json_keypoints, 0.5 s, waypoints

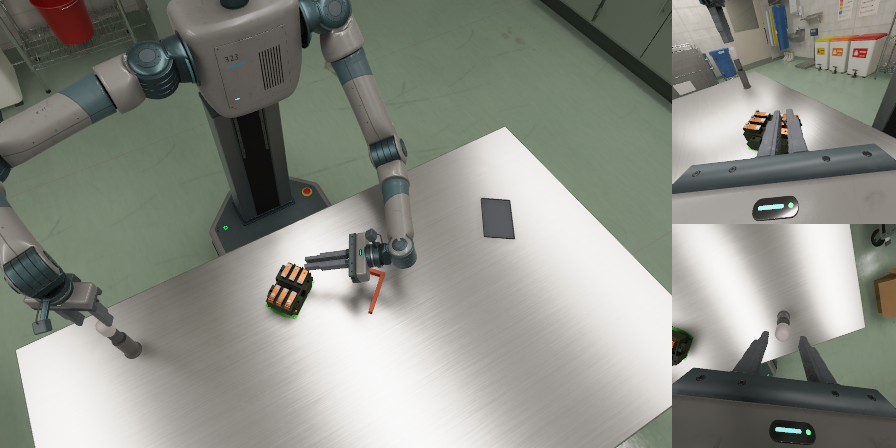R 488 -601 244, -1 1 -100, -50 -87 0, 56. L 539 -73 117, -47 -83 -29, -86 50 -4, 11. Base. Camera 1089 -296 1293, -46 25 -85, 48 88 0
{"right": {"points": [488.8, -601.4, 363.9, 507.3, -567.5, 244.1, 469.1, -633.7, 243.8]}, "left": {"points": [596.2, 26.4, 152.4, 526.2, -65.7, 116.9, 552.6, -81.1, 118.0]}, "base": [0.0, 0.0, 0.000]}

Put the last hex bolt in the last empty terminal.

{"right": {"points": [488.6, -600.5, 364.2, 507.2, -567.1, 244.2, 469.0, -633.3, 244.2]}, "left": {"points": [593.3, 13.8, 136.1, 527.7, -82.2, 104.7, 545.1, -92.0, 104.5]}, "base": [0.2, -0.4, 0.000]}
